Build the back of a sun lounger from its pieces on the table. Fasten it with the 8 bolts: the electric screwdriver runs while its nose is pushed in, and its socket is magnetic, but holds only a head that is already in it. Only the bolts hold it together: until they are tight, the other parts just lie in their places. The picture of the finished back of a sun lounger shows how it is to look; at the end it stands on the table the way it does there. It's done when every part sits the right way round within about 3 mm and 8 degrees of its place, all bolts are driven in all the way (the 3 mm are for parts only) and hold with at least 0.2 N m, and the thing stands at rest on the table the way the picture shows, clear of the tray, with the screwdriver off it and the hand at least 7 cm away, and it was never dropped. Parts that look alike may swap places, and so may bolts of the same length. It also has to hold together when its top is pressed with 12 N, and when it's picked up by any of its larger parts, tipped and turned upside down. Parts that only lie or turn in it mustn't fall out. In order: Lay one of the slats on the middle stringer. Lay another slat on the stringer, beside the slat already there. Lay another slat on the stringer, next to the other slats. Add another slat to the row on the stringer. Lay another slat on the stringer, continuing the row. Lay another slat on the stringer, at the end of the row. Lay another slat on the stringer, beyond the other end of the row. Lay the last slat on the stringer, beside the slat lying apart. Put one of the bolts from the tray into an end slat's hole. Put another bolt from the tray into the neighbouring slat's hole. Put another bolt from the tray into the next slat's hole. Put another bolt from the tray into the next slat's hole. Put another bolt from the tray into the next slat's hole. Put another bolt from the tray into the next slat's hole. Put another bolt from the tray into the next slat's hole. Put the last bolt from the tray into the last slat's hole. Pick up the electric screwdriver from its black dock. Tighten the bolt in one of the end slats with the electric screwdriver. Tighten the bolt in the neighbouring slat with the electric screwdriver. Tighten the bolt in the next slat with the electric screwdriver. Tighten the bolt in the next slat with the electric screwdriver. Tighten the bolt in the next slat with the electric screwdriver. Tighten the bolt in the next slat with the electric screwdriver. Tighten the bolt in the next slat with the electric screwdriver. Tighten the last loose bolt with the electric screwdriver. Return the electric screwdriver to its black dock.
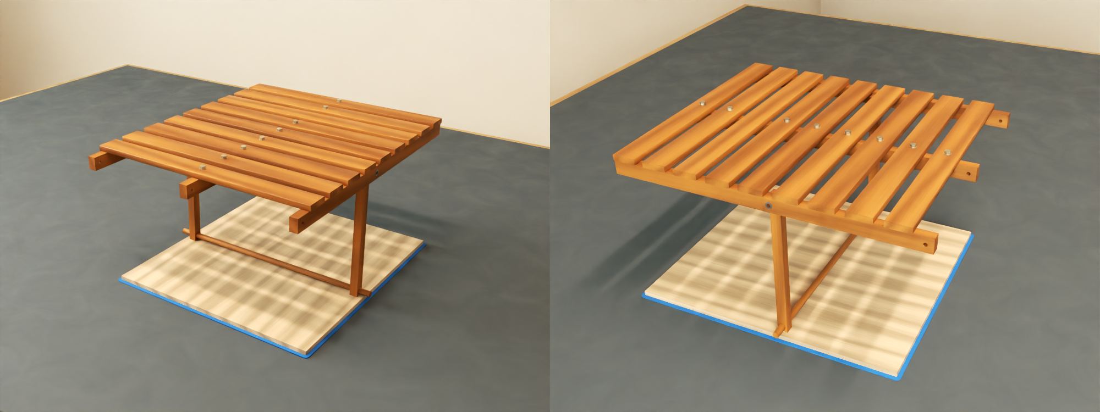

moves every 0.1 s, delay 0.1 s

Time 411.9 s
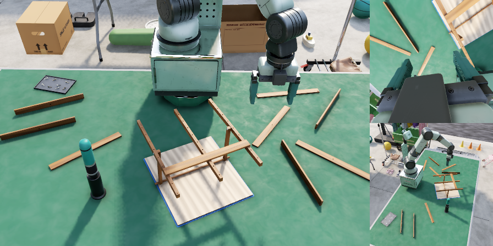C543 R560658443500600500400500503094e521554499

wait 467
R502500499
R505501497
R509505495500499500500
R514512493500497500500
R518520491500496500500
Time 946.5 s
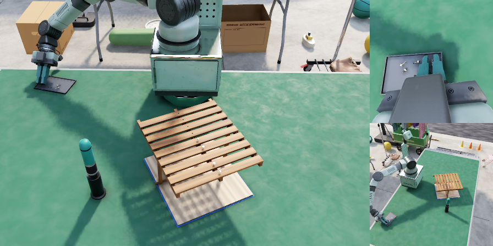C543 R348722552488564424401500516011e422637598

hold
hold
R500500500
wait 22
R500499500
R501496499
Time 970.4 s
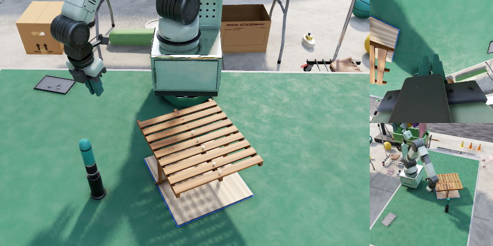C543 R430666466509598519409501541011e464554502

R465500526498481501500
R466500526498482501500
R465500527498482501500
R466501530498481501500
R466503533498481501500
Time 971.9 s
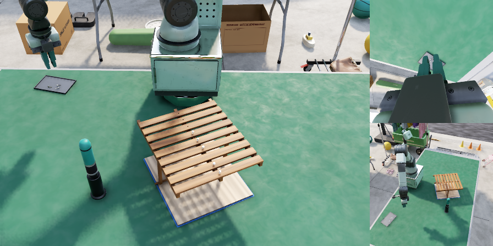C543 R381675514495600508419500442011e438559531

R478518534499481499500
R479522536499481499500
R479524534498481499500
R480526532498481498500
R482529528499481498500
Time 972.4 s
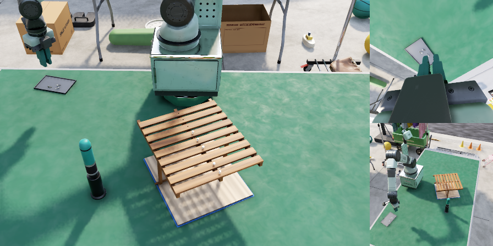C543 R369685532495600503443500418011e427568545

R485532525499482499500
R487536523499482499500
R490541521500483498500
R493541516500486499500
R496538510500490500500
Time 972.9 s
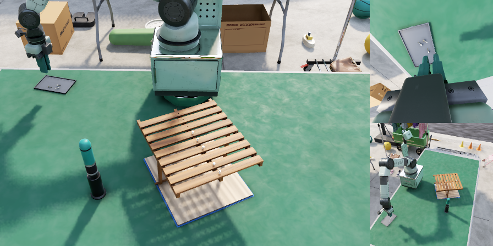C543 R361703545499600501473500404011e416585558

R498531506500493500500
R499524504500496499500
R498513502500498500500
hold
hold
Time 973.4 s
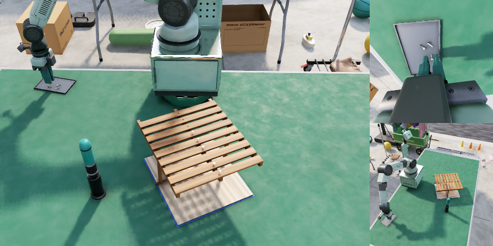C543 R360718549500600500485500401011e411597561

hold
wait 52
R499501500
R499502500
R498505500500499500500
R496509501
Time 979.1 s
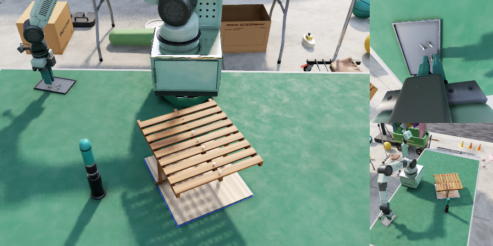C543 R360718549500600500485500401011e411597561

R495512501500498500500
R497512500
R498509499
R499508500
R499506501
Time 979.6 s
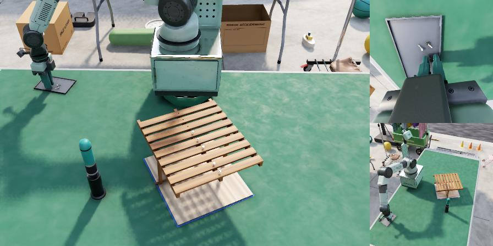C543 R358723549500600500487500401011e409602561

R500504501
hold
hold
R501500500500500500497
R500500500500500500506
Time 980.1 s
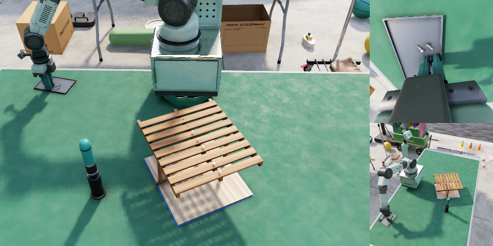C543 R358725549500600500487500401011e409604561

R500500500
R500500500500500500497
hold
hold
hold
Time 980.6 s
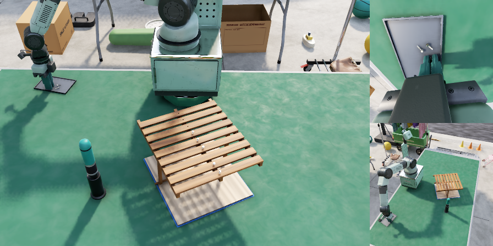C543 R358725549500600500487500401006e409604561

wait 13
R500499500
R500497500
R500494500500501500500
R500493500500504500500
R500493500500509500500
R501496500500513500500
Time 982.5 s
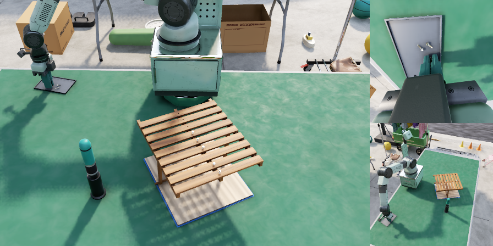C543 R358723549499600500485500401006e409602561

R500499501500517500500
R500500501500519500500
R499500501500519500500
R500500500500518500500
R499500500500519500500
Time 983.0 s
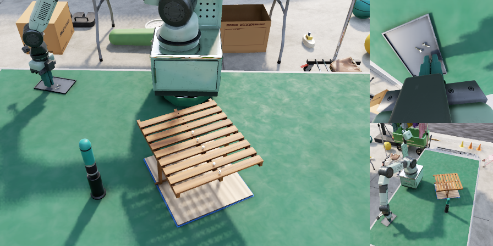C543 R358722549500600500454500411006e409600558

R499500501500519500500
R499500501500519500500
R500499501500519500500
R500499500500519500500
R500500501500519500500
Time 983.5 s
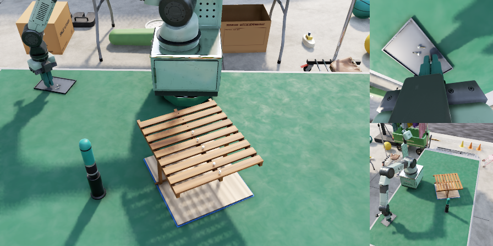C543 R358722550500600500426500432006e409600555

R500501501500519500500
R500500501500519500500
R500500501500519500500
R500500501500519500500
R499500501500518500500
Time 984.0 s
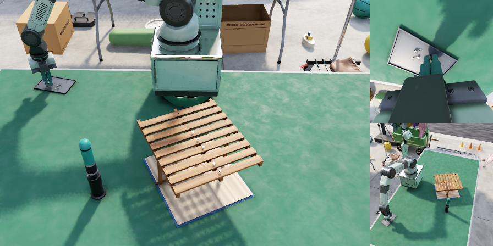C543 R358722550500600500409500459006e409599552

R499500500500517500500
R500501500500516500500
R500503500500512500500
R500504501500507500500
R500505500
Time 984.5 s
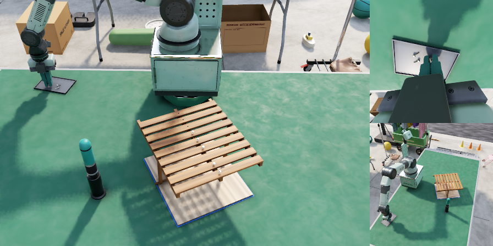C543 R357722550500600500401500487006e408600550

R500506500
R499505500
hold
hold
R500501500500500500505
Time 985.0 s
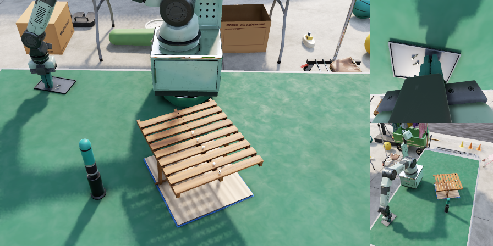C543 R357725551500600500401500489006e408602549

hold
hold
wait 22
R500499500
R500497499
R501494499499500500500
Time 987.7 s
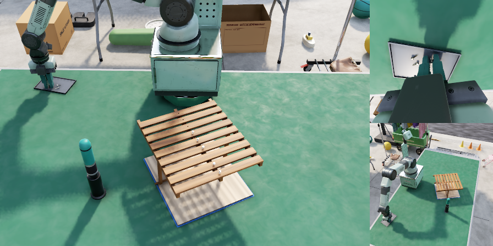C543 R357725551500600500401500489011e408602549

R500491499496500499500
R500488500492500499500
R500487500488500499500
R500488500485500498500
R500489500483500498500
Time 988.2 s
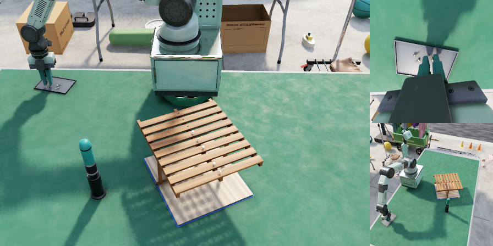C543 R357719550501599487401500489011e410600561

R501490500481500498500
R501490500480500498500
R500490499480500498500
R500490499480500498500
R500493499481500498500
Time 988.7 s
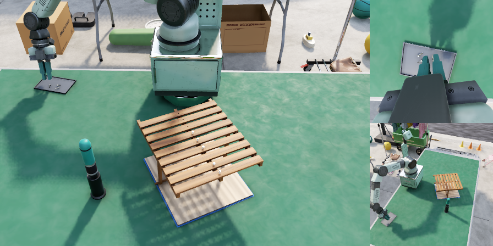C543 R357715550505591458401500489011e414605577

R500497499481500498500
R500500499481500498500
R501503500483500499500
R501505500486500499500
R500505500490500499500
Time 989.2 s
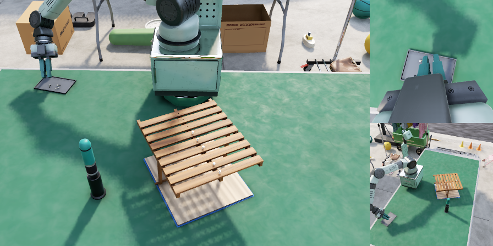C543 R358713550508572431401500489011e417620590

R500504499494500499500
hold
R500501500
hold
hold
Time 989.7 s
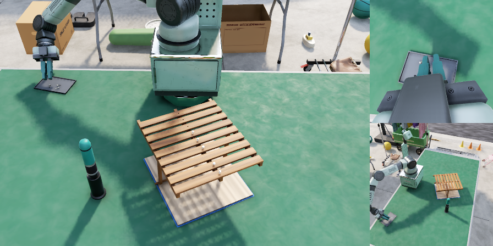C543 R358715550508565424401500489011e417627592

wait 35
R500502500
R499504500
R499507500500498500500
R499510500500497500500
R500513500500497500500
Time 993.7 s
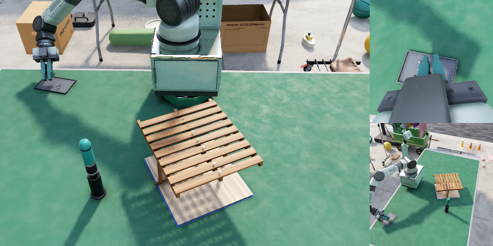C543 R357717550510565424401500487011e416630590

R501513500500498500500
R501510500500498500500
R500506500
R499504500
R500503500
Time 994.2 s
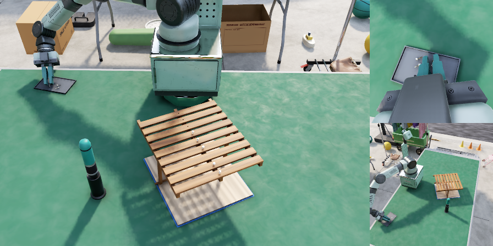C543 R357721550512565425401500484011e415635589

hold
hold
R500500500500500500489
hold
hold
hold
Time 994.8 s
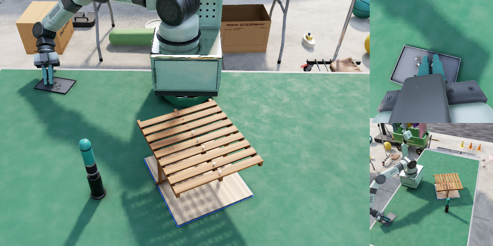C543 R357722550512565425401500484006e415636588

hold
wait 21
R500497500
R501494499
R504488494500501500500
R508484486501501499500
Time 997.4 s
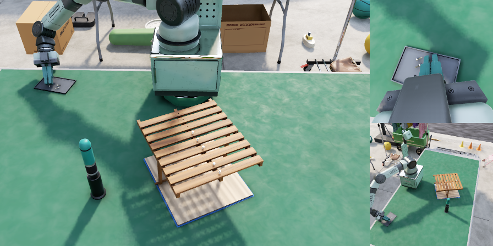C543 R358721549512565425401500484006e415634589

R513480477503502497500
R518478470505504495500
R522479464506506492500
R524482461507507490500
R527483457509508489500
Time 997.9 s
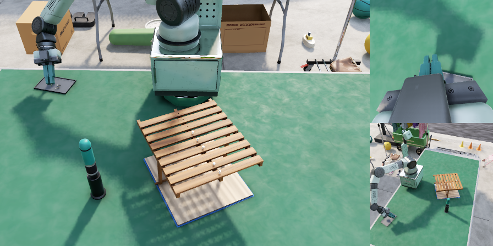C543 R368710532513570430401512493006e417611586

R529483457510508489500
R530482456510509489500
R529483460509510490500
R531482460509510490500
R532482462510510490500
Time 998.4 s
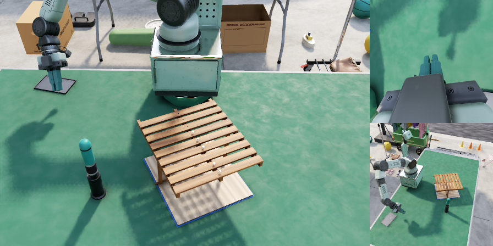C543 R383701511516579440405529514006e417590570

R534483463510510490500
R535485466510510491500
R536486465510510491500
R536486464510511491500
R539487463510511491500
